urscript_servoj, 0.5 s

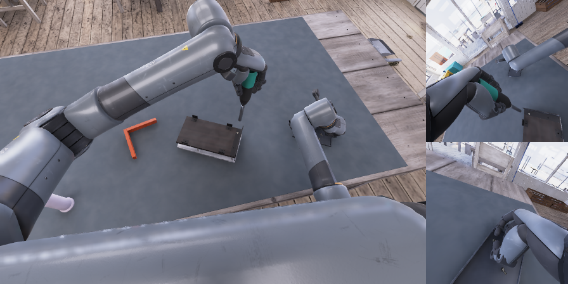R joints -1 16 2 84 -23 -80 111, 465 -501 6, 24 -6 -97, -23 -97 0, 3, tips 17 32 108, 25 60 109, 6 44 75, -13 41 67. L joints 54 21 -54 106 57 -73 6, 483 -150 265, -1 0 -100, -26 96 1, 25, tips 17 -26 123, 25 -68 125, 6 -68 124, -14 -61 121. Torso joints 715. Base. Camera 113 -8 690, 45 -6 -89, -12 -99 0
servoj([-0.0249, 0.2845, 0.0288, 1.4630, -0.4060, -1.3877, 1.9319]) # right
rq_move(246) # right
set_thumb([0.017, 0.032, 0.108]) # right
set_index([0.025, 0.060, 0.109]) # right
set_middle([0.006, 0.044, 0.075]) # right
set_ring([-0.013, 0.041, 0.067]) # right
servoj([0.9491, 0.3639, -0.9342, 1.8419, 0.9991, -1.2737, 0.1009]) # left
rq_move(188) # left
set_thumb([0.017, -0.026, 0.123]) # left
set_index([0.025, -0.068, 0.125]) # left
set_middle([0.006, -0.068, 0.124]) # left
set_ring([-0.014, -0.061, 0.121]) # left
set_torso([0.715])
set_base([0.000, 0.000, 0.0000])

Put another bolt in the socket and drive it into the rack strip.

servoj([-0.0287, 0.2830, 0.0280, 1.4574, -0.4083, -1.3791, 1.9366]) # right
servoj([0.9499, 0.3645, -0.9330, 1.8442, 0.9995, -1.2753, 0.1023]) # left
rq_move(227) # left
set_thumb([0.023, -0.066, 0.106]) # left
set_index([0.023, -0.044, 0.116]) # left
set_middle([0.006, -0.054, 0.118]) # left
set_base([0.000, 0.000, -0.0003])
